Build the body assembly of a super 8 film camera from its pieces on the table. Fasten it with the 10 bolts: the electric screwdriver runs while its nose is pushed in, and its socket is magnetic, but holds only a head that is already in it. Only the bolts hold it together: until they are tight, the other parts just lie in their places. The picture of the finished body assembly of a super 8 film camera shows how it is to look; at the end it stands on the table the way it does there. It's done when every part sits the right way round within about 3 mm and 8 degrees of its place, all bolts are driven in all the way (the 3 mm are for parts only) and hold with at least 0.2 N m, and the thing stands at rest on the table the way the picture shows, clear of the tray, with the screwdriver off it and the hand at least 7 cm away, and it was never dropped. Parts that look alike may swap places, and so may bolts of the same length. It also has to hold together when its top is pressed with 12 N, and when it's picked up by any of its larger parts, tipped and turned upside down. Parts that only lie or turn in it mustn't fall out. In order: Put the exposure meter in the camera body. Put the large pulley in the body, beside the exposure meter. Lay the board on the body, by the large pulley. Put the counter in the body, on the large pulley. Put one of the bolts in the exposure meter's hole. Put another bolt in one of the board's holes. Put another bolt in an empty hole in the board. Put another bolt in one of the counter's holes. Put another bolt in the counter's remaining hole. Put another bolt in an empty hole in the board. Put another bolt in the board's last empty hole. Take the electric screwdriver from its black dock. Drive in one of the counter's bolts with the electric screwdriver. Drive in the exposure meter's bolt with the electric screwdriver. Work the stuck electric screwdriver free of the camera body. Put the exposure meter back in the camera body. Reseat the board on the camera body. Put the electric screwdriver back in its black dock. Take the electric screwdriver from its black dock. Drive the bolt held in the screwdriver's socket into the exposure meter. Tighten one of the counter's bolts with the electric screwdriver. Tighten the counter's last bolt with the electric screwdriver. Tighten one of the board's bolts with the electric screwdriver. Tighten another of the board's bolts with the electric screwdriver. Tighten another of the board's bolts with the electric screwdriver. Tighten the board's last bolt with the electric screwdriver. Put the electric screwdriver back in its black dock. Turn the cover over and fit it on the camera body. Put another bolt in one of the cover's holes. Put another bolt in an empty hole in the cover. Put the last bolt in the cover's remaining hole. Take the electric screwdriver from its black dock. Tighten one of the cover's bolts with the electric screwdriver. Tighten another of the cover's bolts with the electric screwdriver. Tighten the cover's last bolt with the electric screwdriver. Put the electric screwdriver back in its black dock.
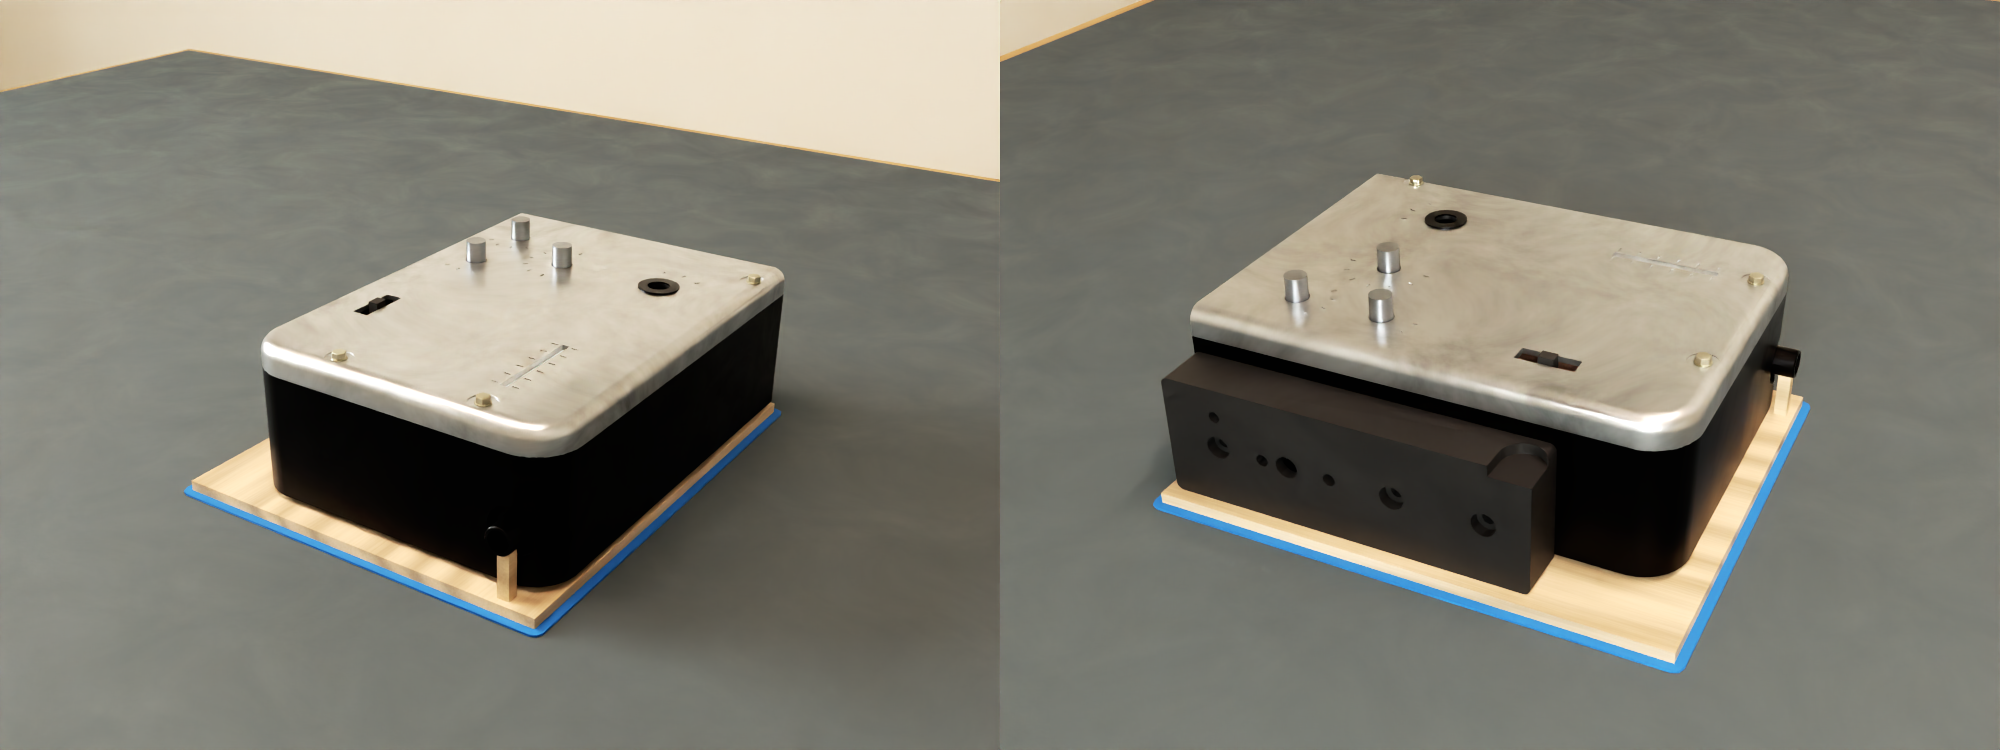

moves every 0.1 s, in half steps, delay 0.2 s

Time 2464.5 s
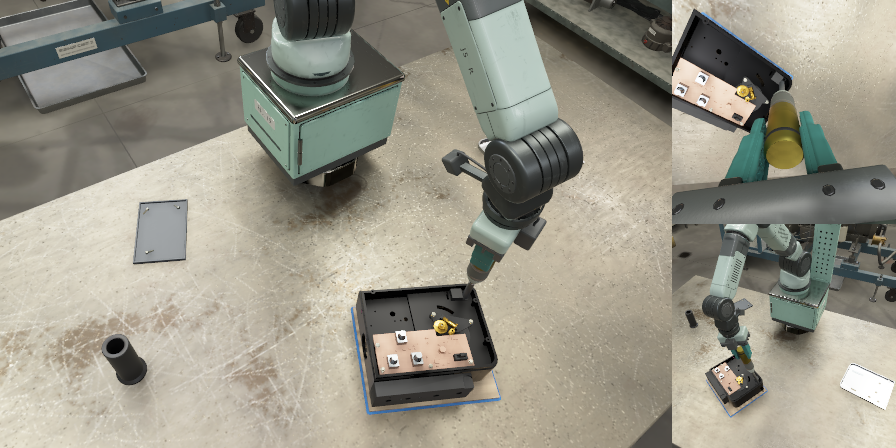C553 R566647349514598515559479578033e519543394

hold
hold
hold
hold
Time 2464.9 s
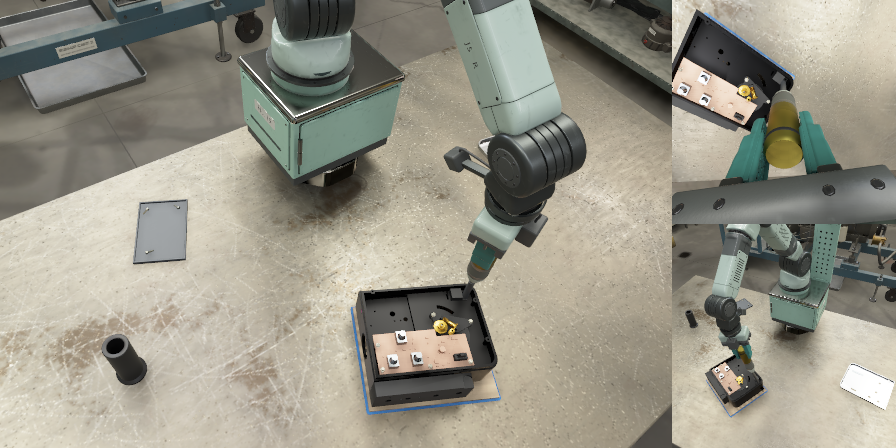C553 R566647350513598514559481579034e520542395

hold
hold
hold
hold
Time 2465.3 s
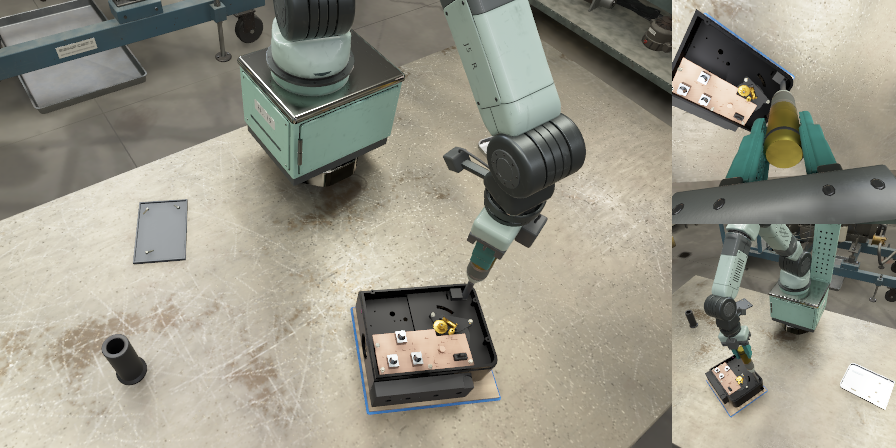C553 R566647350513598514559481579033e520542395

R500500500507500496500
R502498503505500497500
R506498506502500499500
R507498507500500500500
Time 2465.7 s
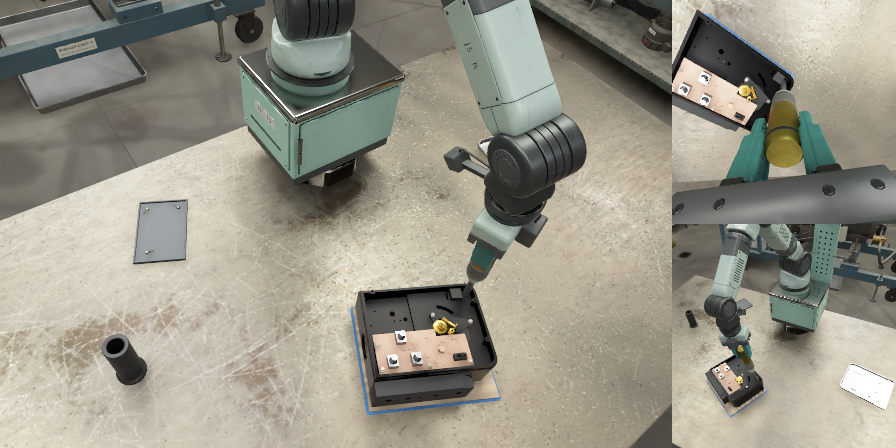C553 R566647350513598514559481579033e520542395

R507496507502500499500
hold
hold
hold
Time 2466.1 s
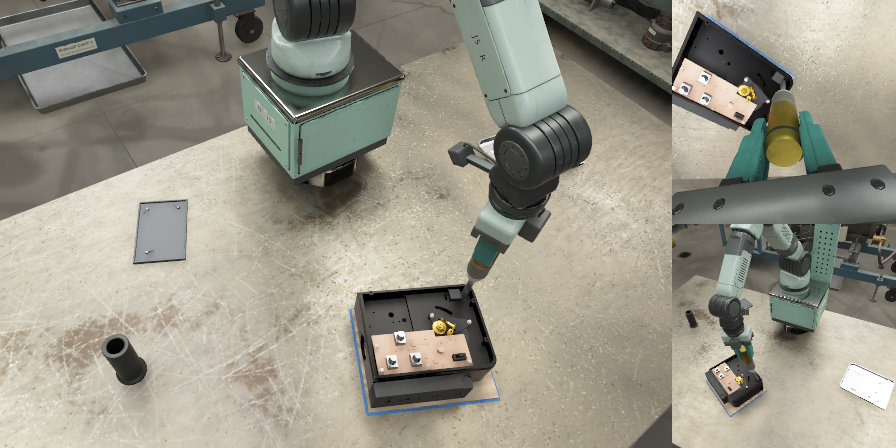C553 R567647351510599511560486579032e522541397

hold
hold
R501500502
R501498502505500497500
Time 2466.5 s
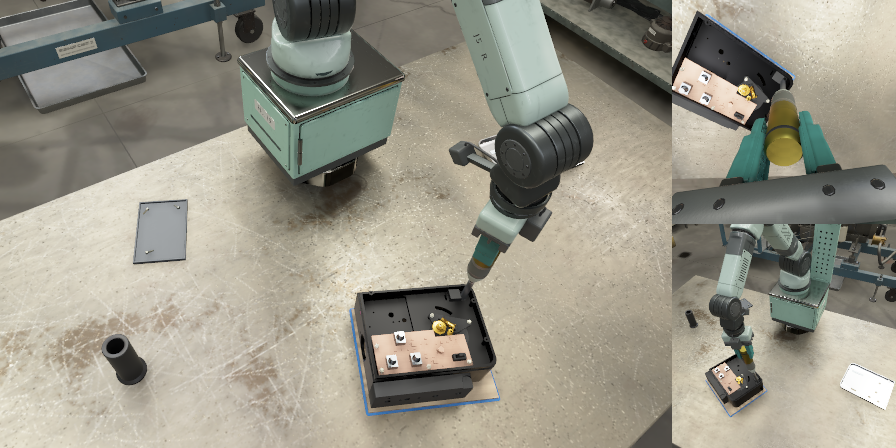C553 R567647351511599511560485579034e522541397

hold
hold
hold
hold
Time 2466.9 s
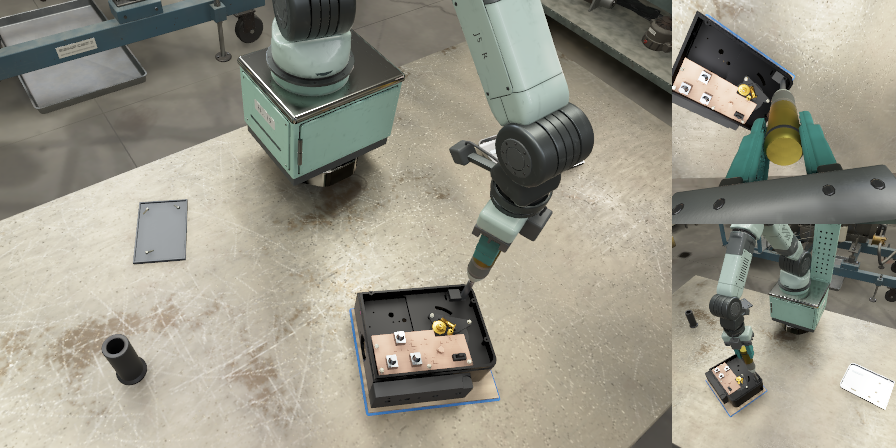C553 R567647351510599511560485579033e522541397

R505498504502500499500
R506498506498500501500
R505498508498500501500
R506498510500500500500
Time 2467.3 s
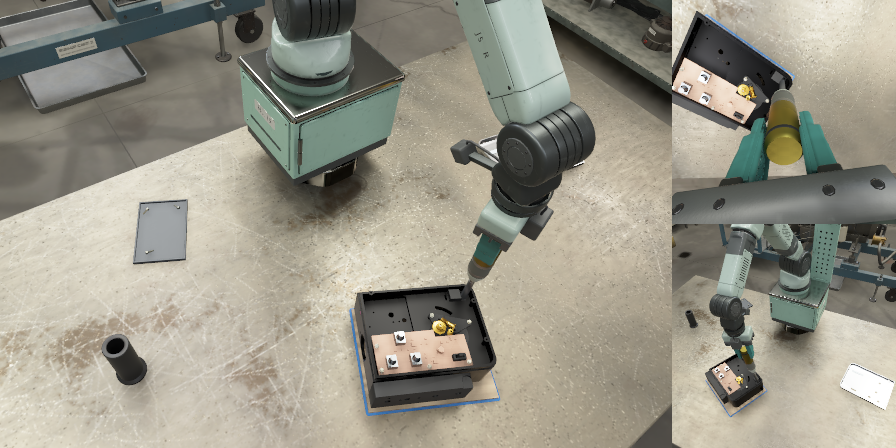C553 R567647351510599511560486579033e522541397

R506498506
R505498504
hold
hold
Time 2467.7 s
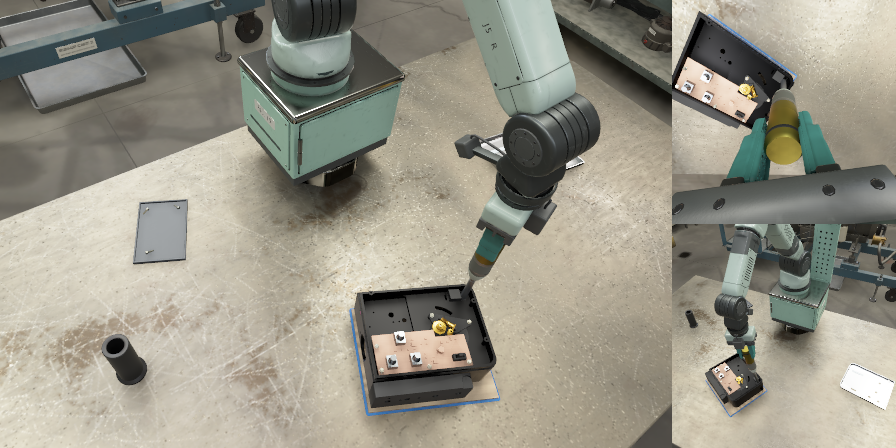C553 R568646352508599508560489579033e523540399

hold
R501500502505500497500
hold
R502500503
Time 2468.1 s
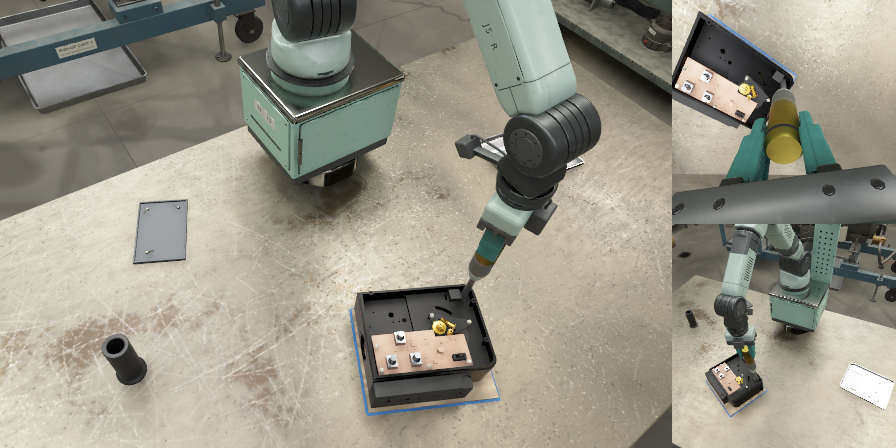C553 R568646352508599507560489579033e523540399

R503498505503500498500
R507498507500500500500
R505498508500500500500
R505498508500500500500
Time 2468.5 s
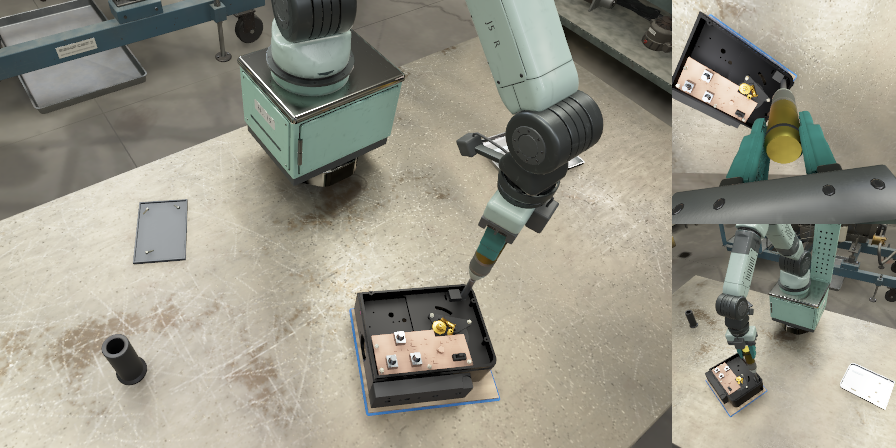C553 R568646352507600507560490579033e524539400

R503498505
hold
hold
hold
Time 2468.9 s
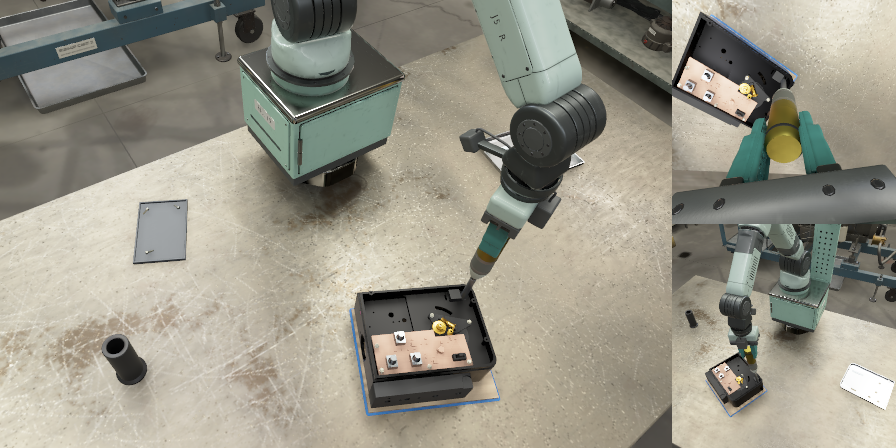C553 R569646353506600505560493579033e525539402

hold
R501502502
R501500502e506502499
R502502503503500498514
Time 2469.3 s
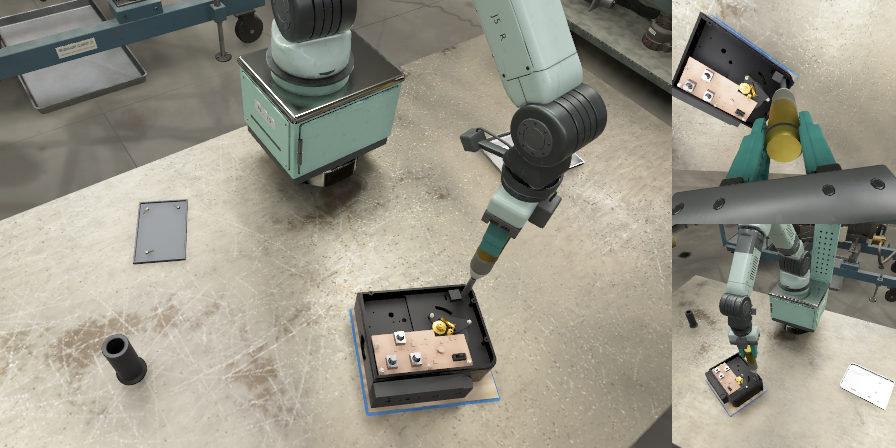C553 R569646353506600505560493579033e525539402

R502504503503500498510
hold
hold
hold
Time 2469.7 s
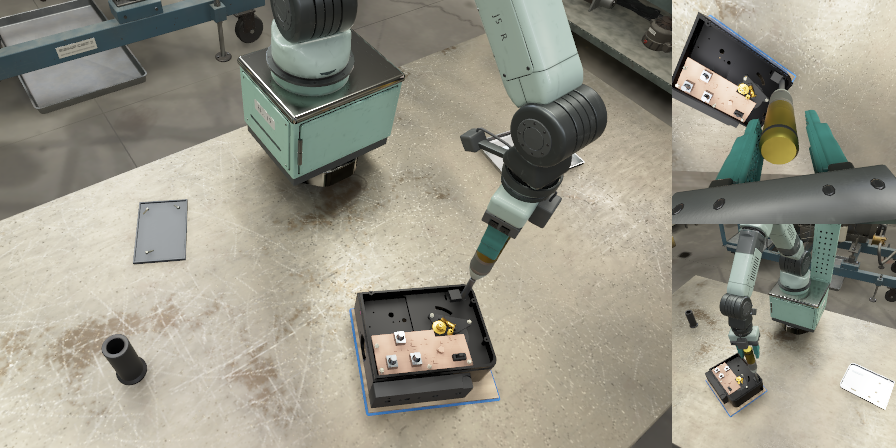C553 R569646354506600505560492579042e526539402

hold
hold
hold
hold
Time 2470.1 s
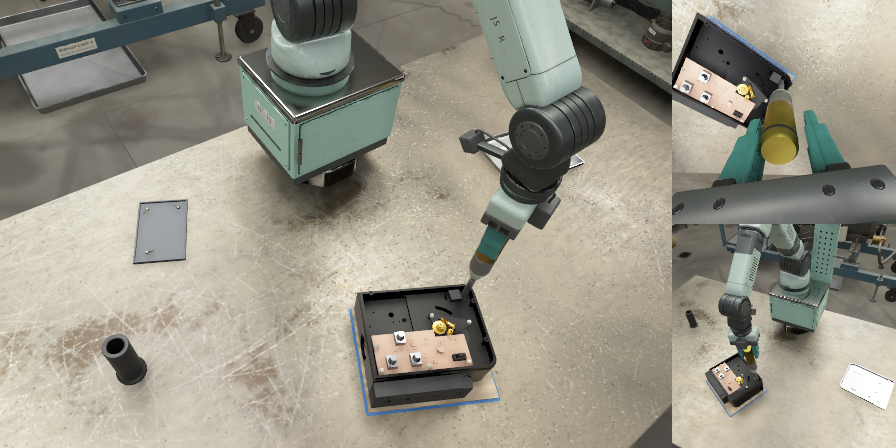C553 R569646354507600506560491579042e525539402

hold
hold
hold
hold
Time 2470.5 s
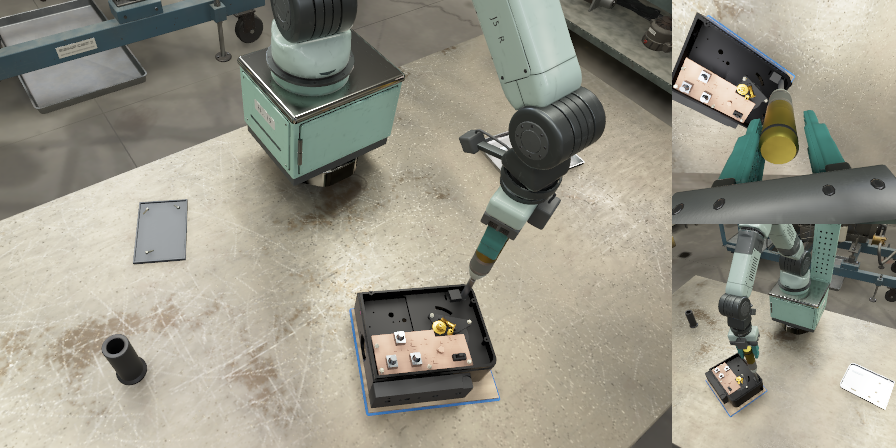C553 R569646354507600506560491579042e525539402

hold
hold
hold
hold
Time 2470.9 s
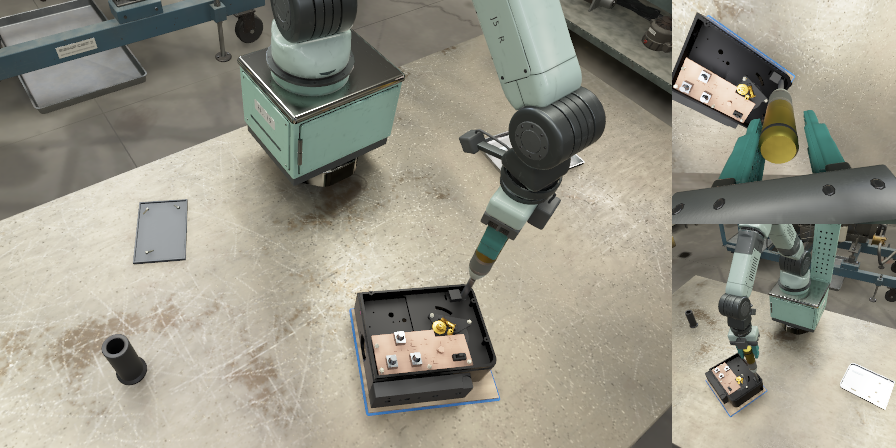C553 R569646354507600506560491579042e525539402

hold
hold
hold
hold
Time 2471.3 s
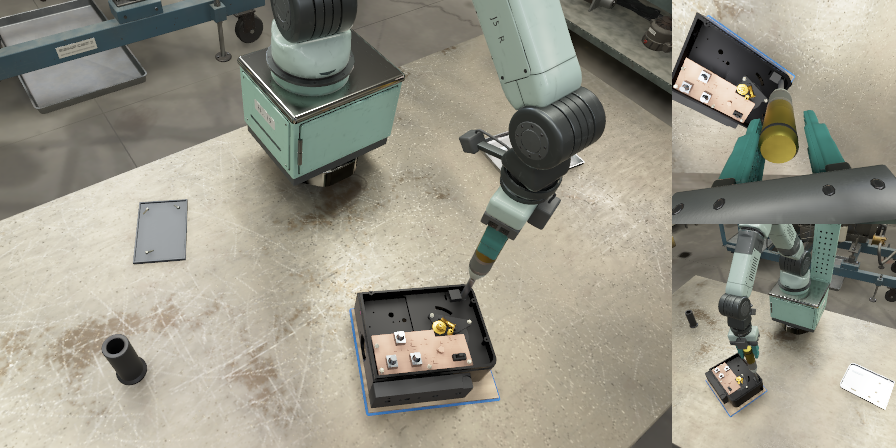C553 R569646354507600506560491579042e525539402

hold
hold
hold
hold
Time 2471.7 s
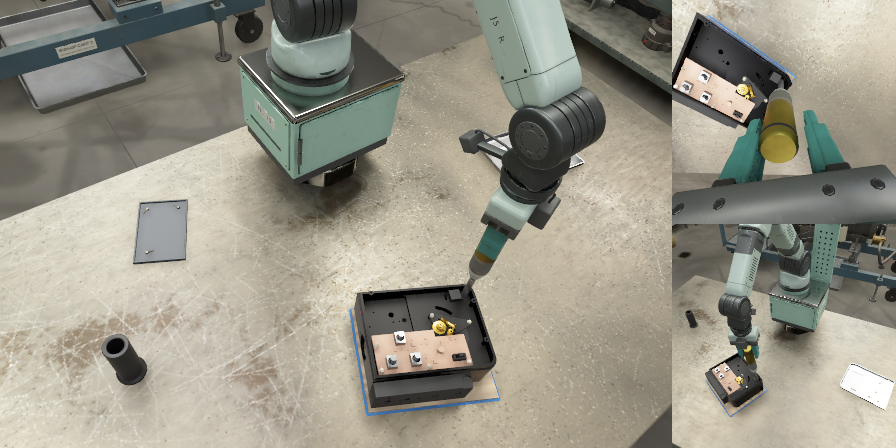C553 R569646354507600506560491579042e525539402

hold
hold
hold
hold
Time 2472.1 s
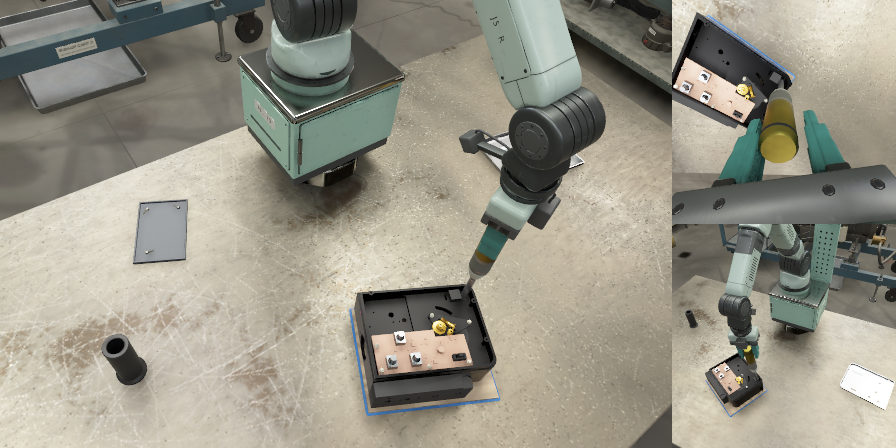C553 R569646354507600506560491579042e525539402

hold
hold
hold
hold
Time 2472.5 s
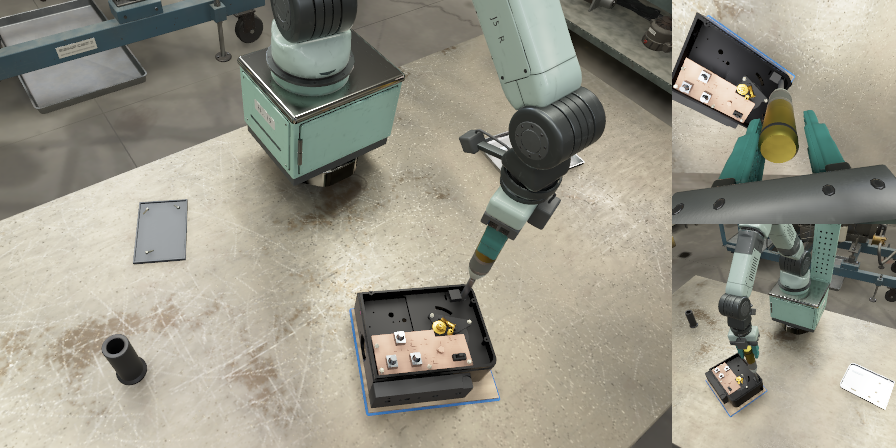C553 R569646354507600506560491579042e525539402

hold
hold
hold
hold
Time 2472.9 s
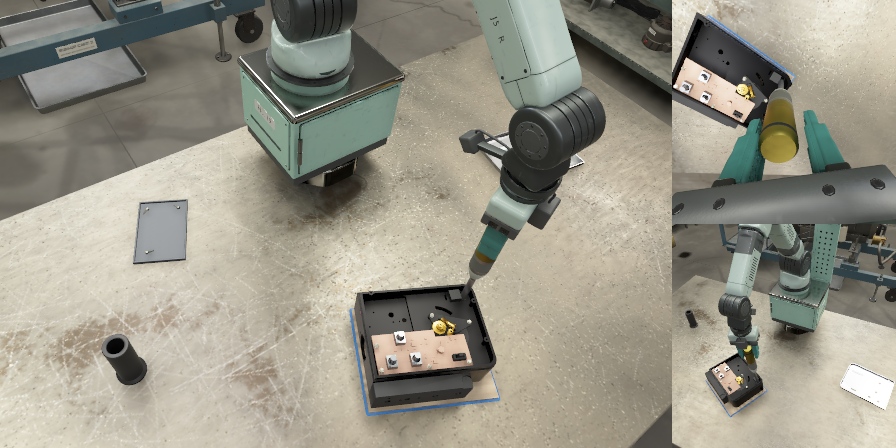C553 R569646354507600506560491579042e525539402

hold
hold
hold
hold
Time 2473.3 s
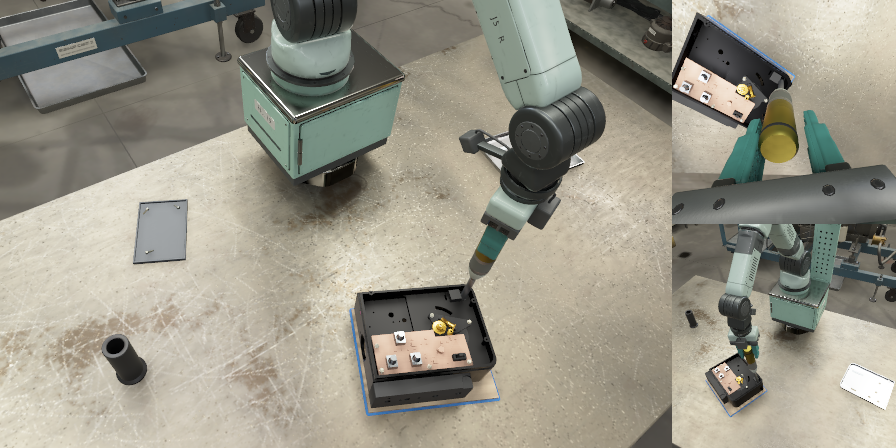C553 R569646354507600506560491579042e525539402

hold
hold
hold
hold
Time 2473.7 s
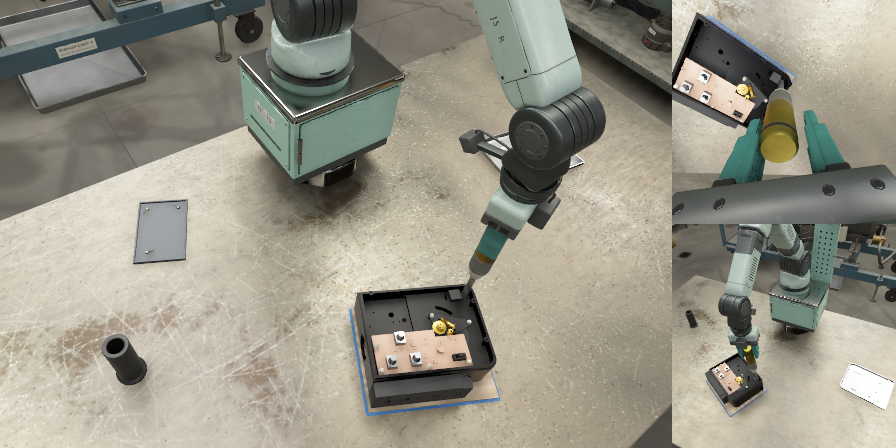C553 R569646354507600506560491579042e525539402

hold
hold
hold
hold
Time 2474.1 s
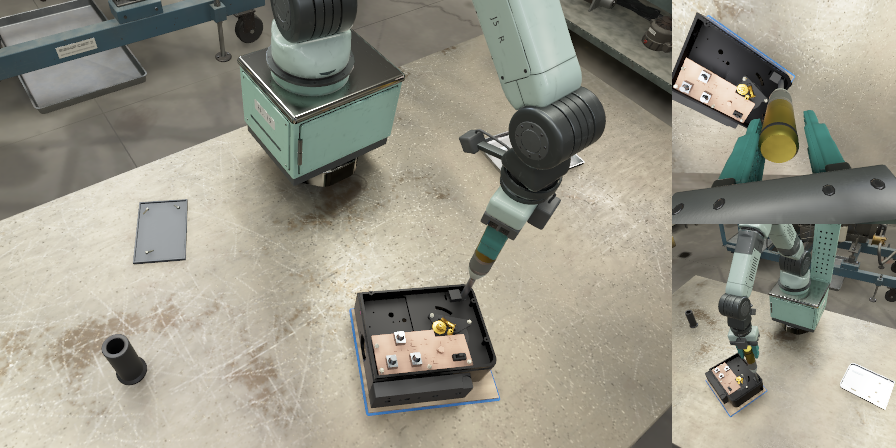C553 R569646354507600506560491579042e525539402

hold
hold
hold
hold
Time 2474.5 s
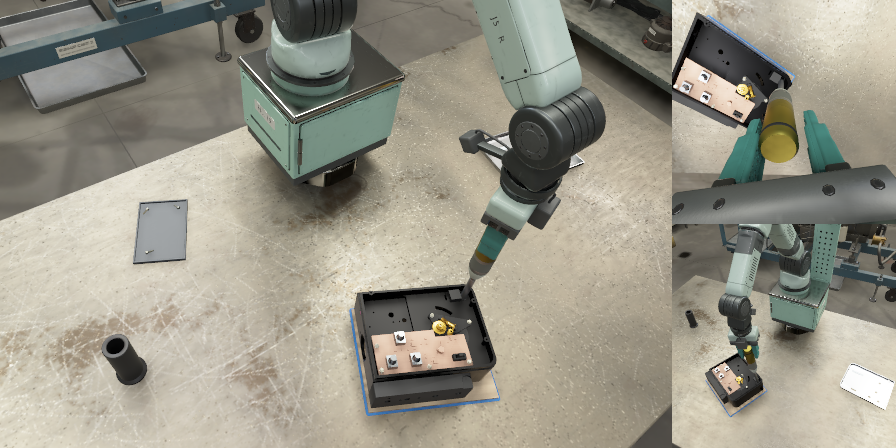C553 R569646354507600506560491579042e525539402

hold
hold
hold
hold
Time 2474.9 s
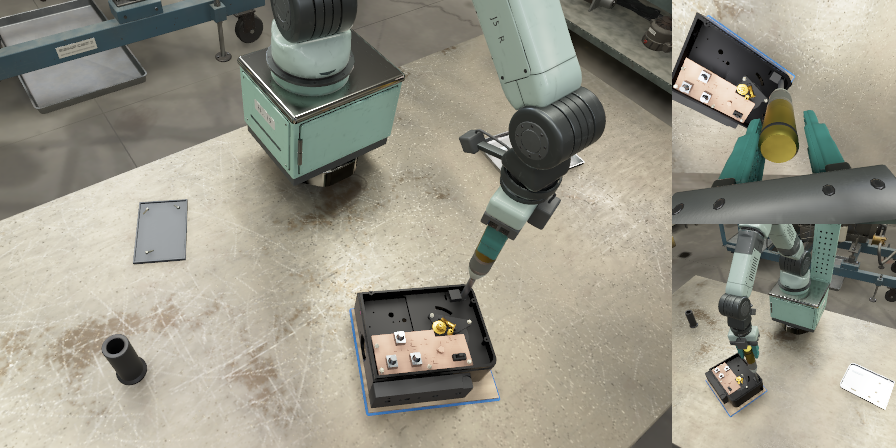C553 R569646354507600506560491579042e525539402

hold
hold
hold
hold
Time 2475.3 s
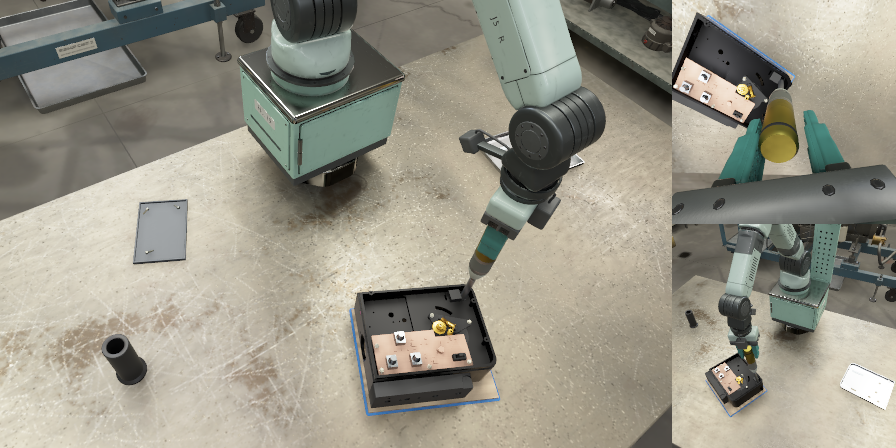C553 R569646354507600506560491579042e525539402

hold
hold
hold
hold
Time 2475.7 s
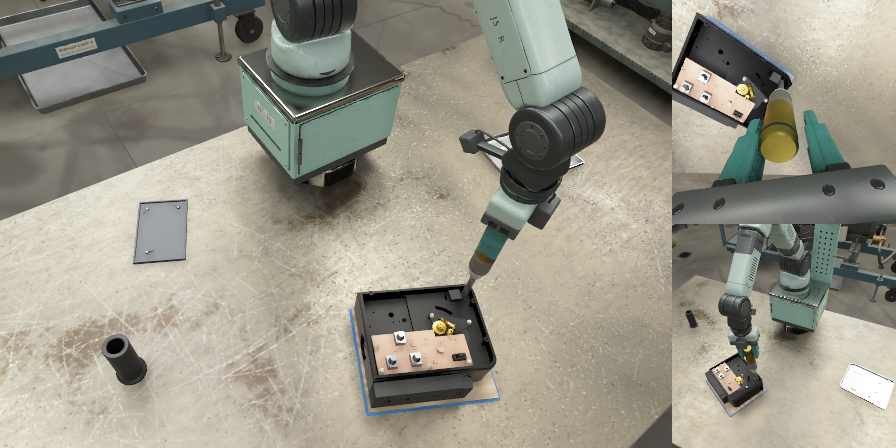C553 R569646354507600506560491579042e525539402

hold
hold
hold
hold
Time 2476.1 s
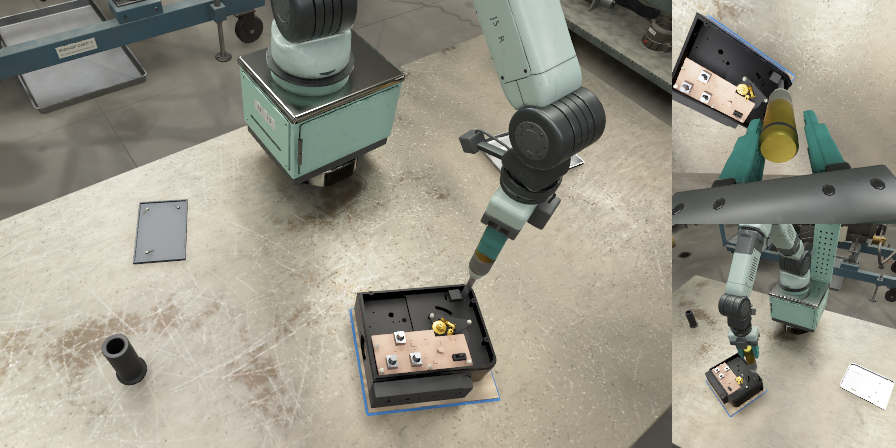C553 R569646354507600506560491579042e525539402

hold
hold
hold
hold
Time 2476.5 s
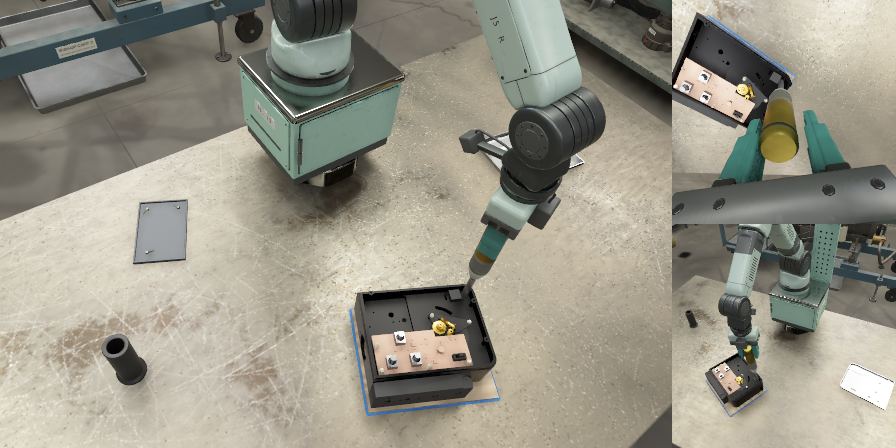C553 R569646354507600506560491579042e525539402

hold
hold
hold
hold
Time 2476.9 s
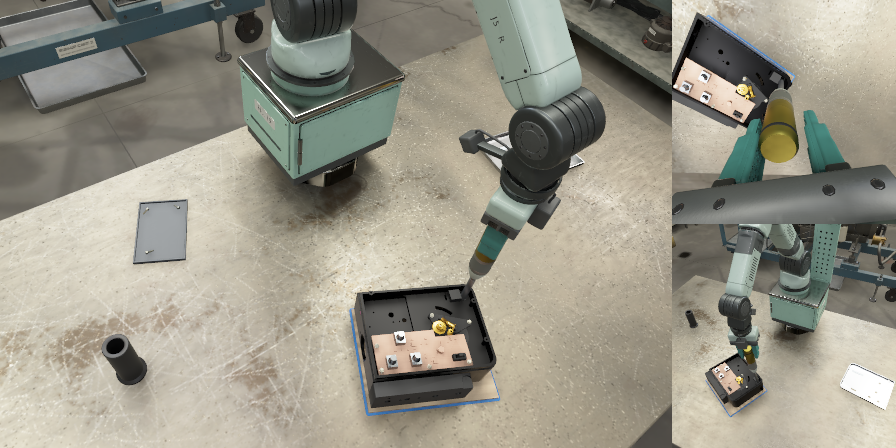C553 R569646354507600506560491579042e525539402

hold
hold
hold
hold
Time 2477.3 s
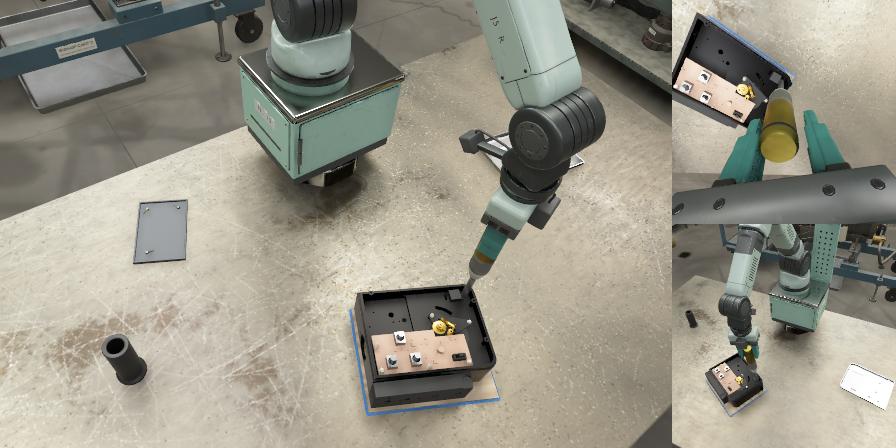C553 R569646354507600506560491579042e525539402

hold
hold
hold
hold
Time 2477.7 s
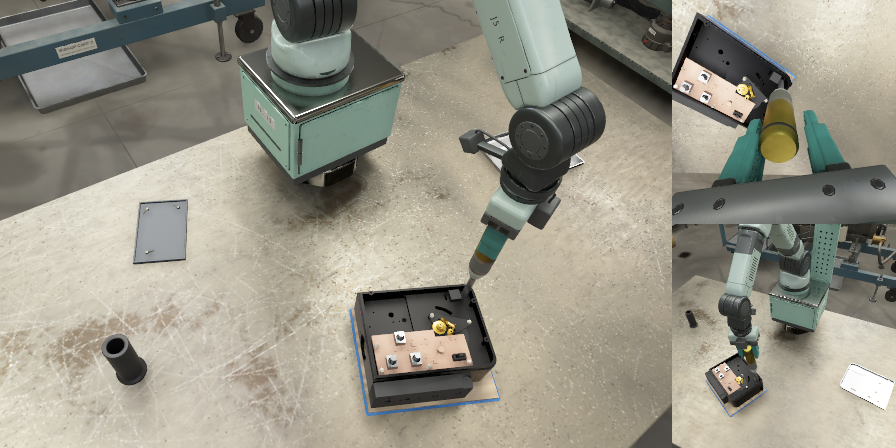C553 R569646354507600506560491579042e525539402

hold
hold
hold
hold
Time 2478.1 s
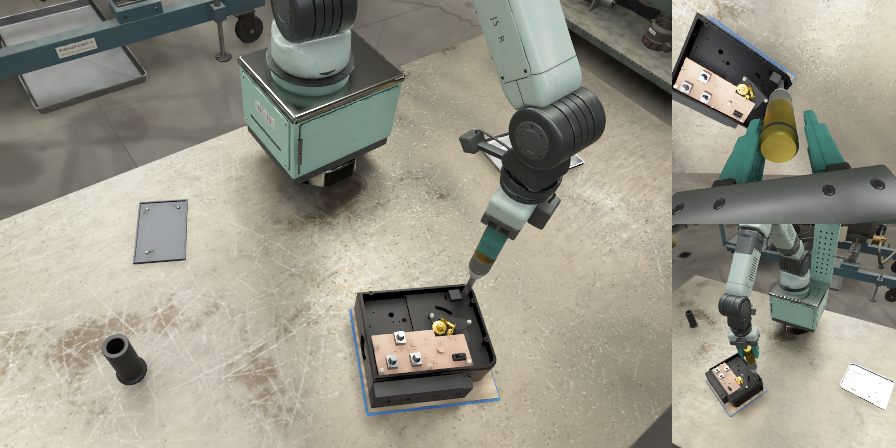C553 R569646354507600506560491579042e525539402

hold
hold
hold
hold
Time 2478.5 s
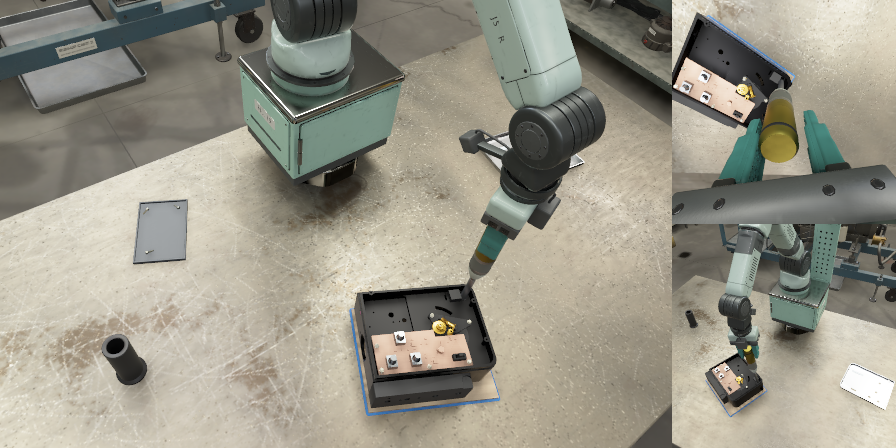C553 R569646354507600506560491579042e525539402

hold
hold
hold
hold
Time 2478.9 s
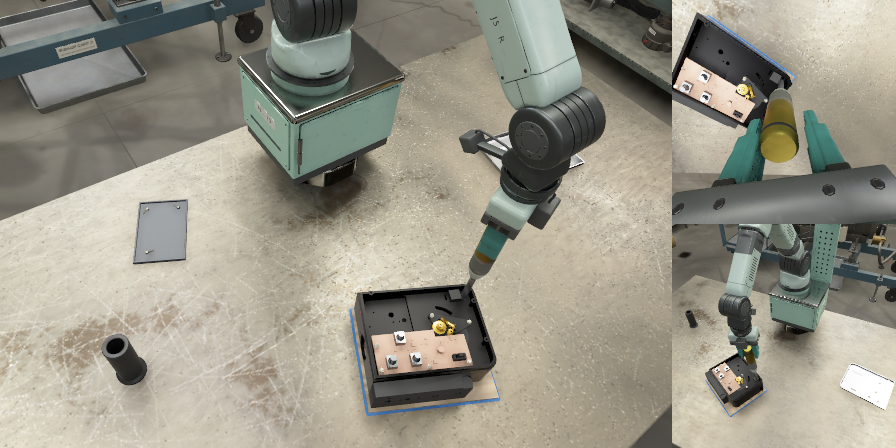C553 R569646354507600506560491579042e525539402

hold
hold
hold
hold
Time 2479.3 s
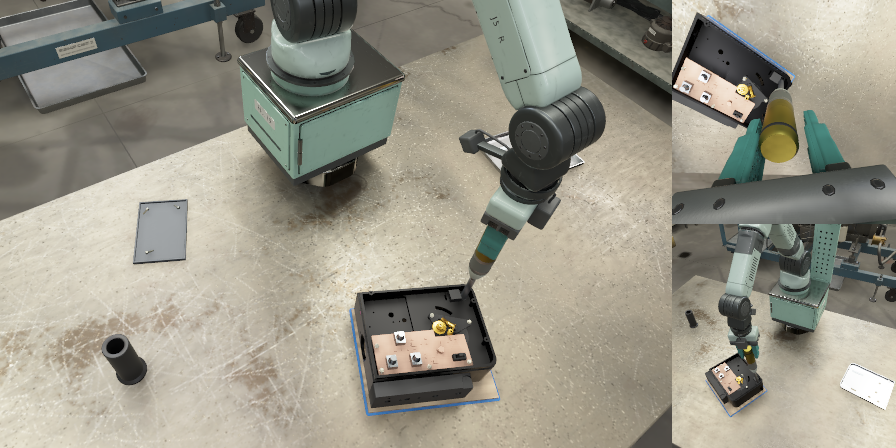C553 R569646354507600506560491579042e525539402

hold
hold
hold
hold
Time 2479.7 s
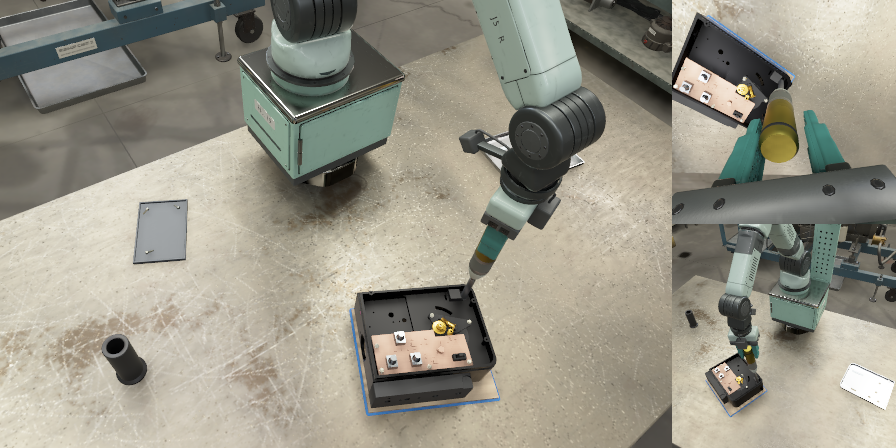C553 R569646354507600506560491579042e525539402

hold
hold
hold
hold
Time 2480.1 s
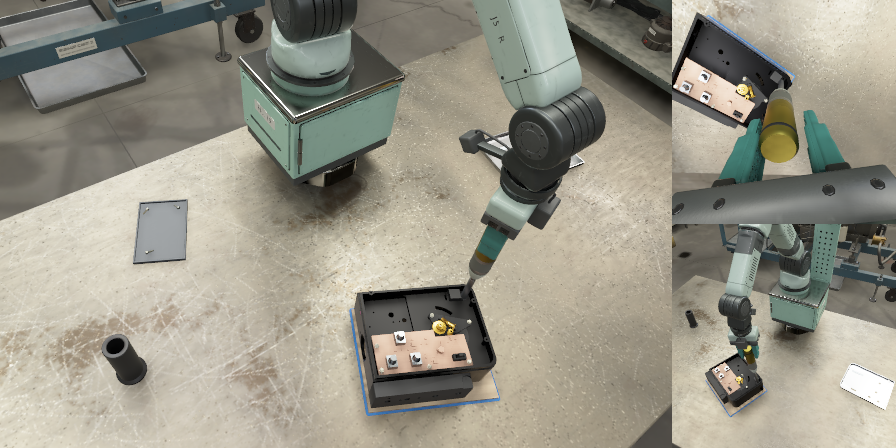C553 R569646354507600506560491579042e525539402

hold
hold
hold
hold
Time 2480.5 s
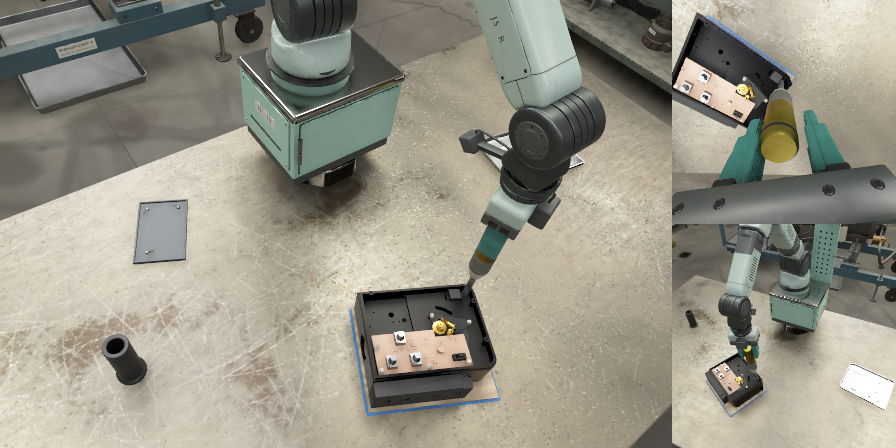C553 R569646354507600506560491579042e525539402

hold
hold
hold
hold
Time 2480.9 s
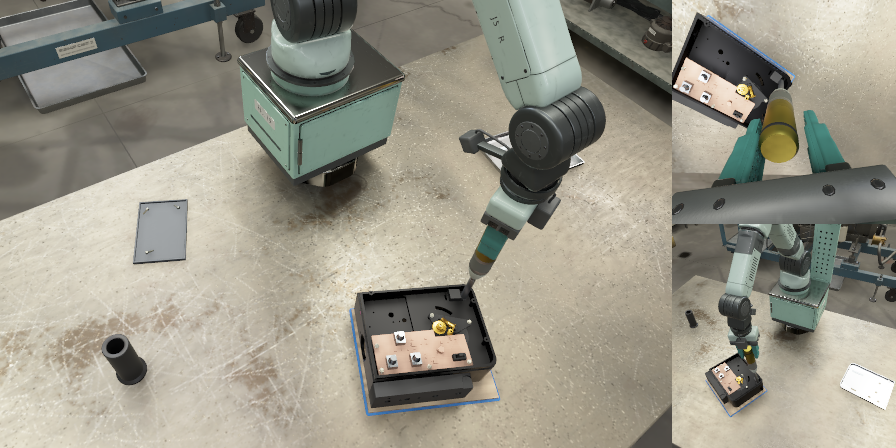C553 R569646354507600506560491579042e525539402

hold
hold
hold
hold
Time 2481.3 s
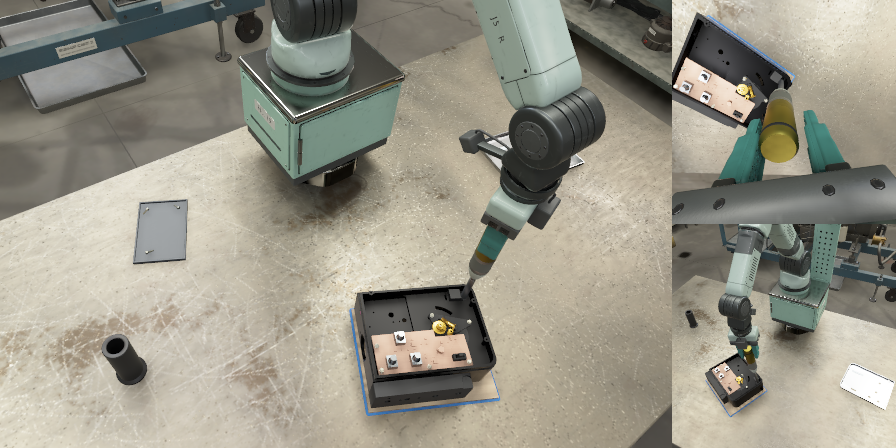C553 R569646354507600506560491579042e525539402

hold
hold
hold
hold
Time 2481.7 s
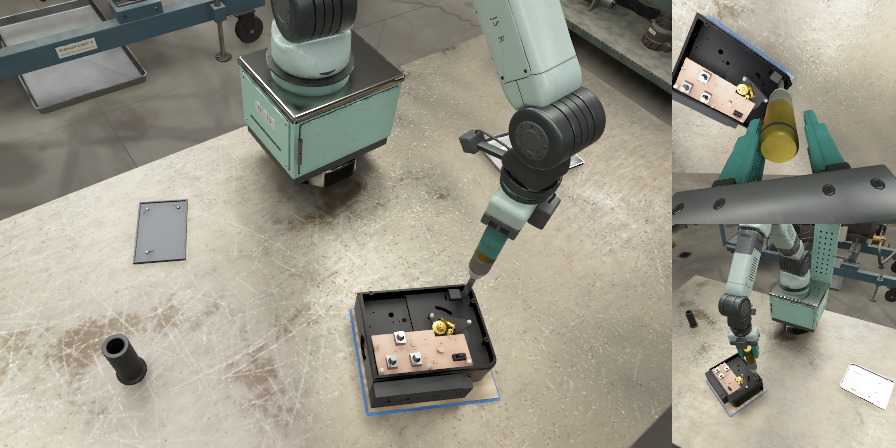C553 R569646354507600506560491579042e525539402

hold
hold
hold
hold
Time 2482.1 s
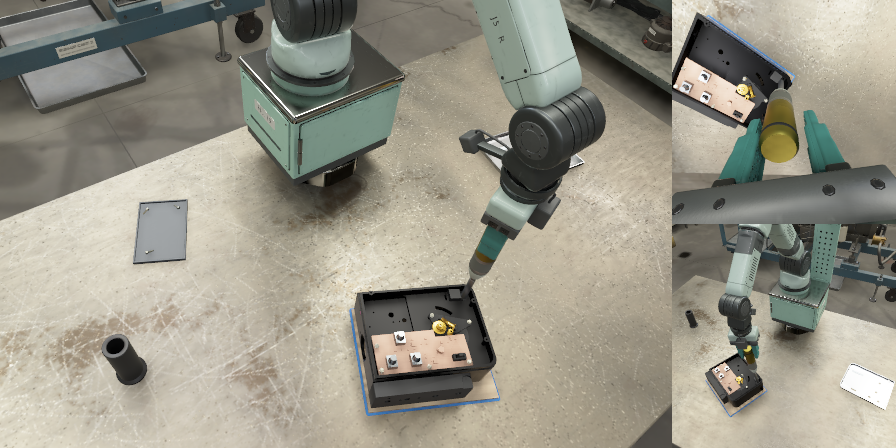C553 R569646354507600506560491579042e525539402

hold
hold
hold
hold
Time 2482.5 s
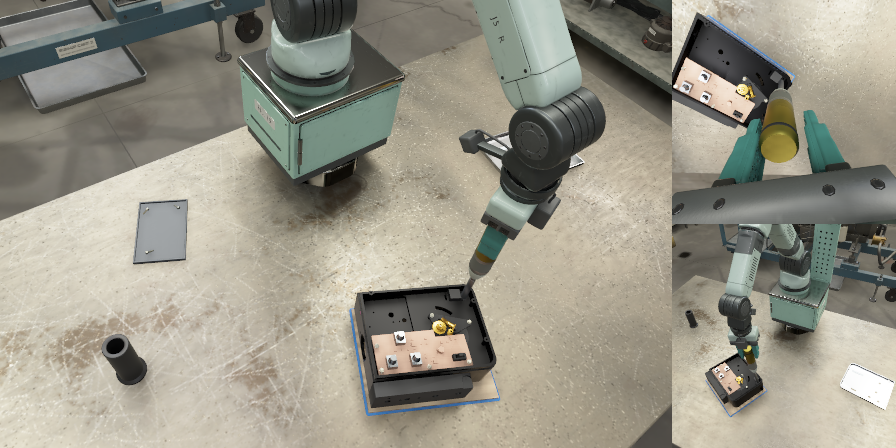C553 R569646354507600506560491579042e525539402

hold
hold
hold
hold
